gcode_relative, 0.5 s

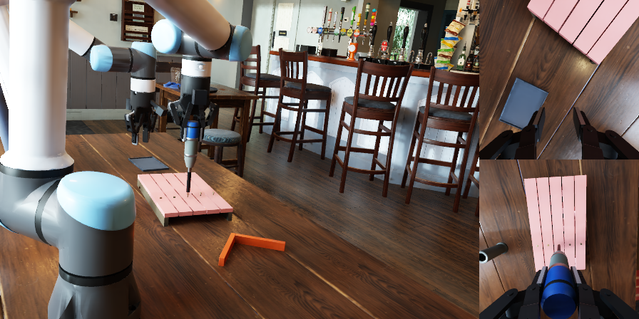R 404 -43 979, 0 0 -100, 98 -17 0, 35. L 380 279 890, 0 0 -100, -87 -49 0, 43. Camera -118 -1096 1239, 52 81 -27, 85 -52 10

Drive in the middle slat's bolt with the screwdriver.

T1 G91 G1 X-0.4 Y-1.2 Z-12.2 A0.6 B-0.1 C0.0 S0.1
